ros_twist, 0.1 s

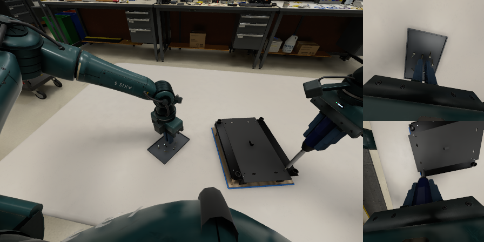R 385 -266 968, -1 0 -100, 97 25 0, 29. L 454 122 796, 1 -3 -100, -53 -85 2, 7. Base. Head 10 45. Camera 109 13 1253, 70 12 -71, 17 -98 0

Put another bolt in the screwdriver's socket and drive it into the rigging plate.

right_twist: {linear: {x: 0.006, y: 0.000, z: -0.008}, angular: {x: 0.00, y: 0.00, z: 0.00}}
right_gripper: {position: 0.000}
left_twist: {linear: {x: 0.000, y: 0.000, z: 0.000}, angular: {x: 0.00, y: 0.00, z: 0.00}}
left_gripper: {position: 0.008}
cmd_vel: {linear: {x: 0.000, y: 0.000}, angular: {z: 0.00}}
head: {pan: 0.00, tilt: 0.00}
